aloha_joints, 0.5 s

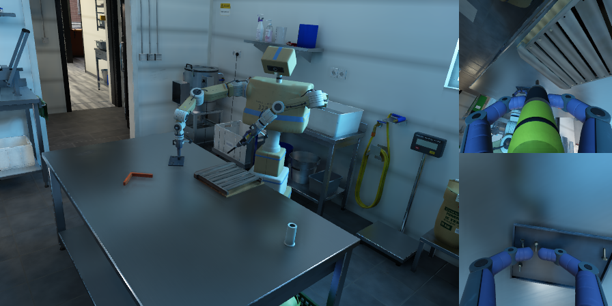R joints 80 50 -111 55 -65 9 67, 392 -525 5, -7 -3 -100, 85 52 -7, 6, tips 0 -12 130, 0 11 131. L joints 105 5 -111 89 -31 13 26, 405 -89 212, 3 -61 -79, 93 31 -21, 23, tips 0 22 130, 0 -18 130. Torso joints 498. Base. Camera 2215 508 894, -87 -32 -37, -37 92 7
[1.836, 0.091, -1.946, 1.554, -0.538, 0.230, 0.452, 0.19, 0.000, 0.022, 0.130, 0.000, -0.018, 0.130, 1.394, 0.868, -1.936, 0.952, -1.135, 0.163, 1.162, 0.05, 0.000, -0.012, 0.130, 0.000, 0.011, 0.131, 0.498, 0.000, 0.000, 0.000]

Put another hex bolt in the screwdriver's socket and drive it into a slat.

[1.813, -0.086, -1.964, 1.427, -0.442, 0.198, 0.207, 0.07, 0.000, 0.002, 0.117, 0.000, 0.010, 0.109, 1.395, 0.868, -1.936, 0.953, -1.136, 0.162, 1.163, 0.05, 0.000, -0.011, 0.130, 0.000, 0.011, 0.130, 0.498, 0.000, 0.000, 0.000]
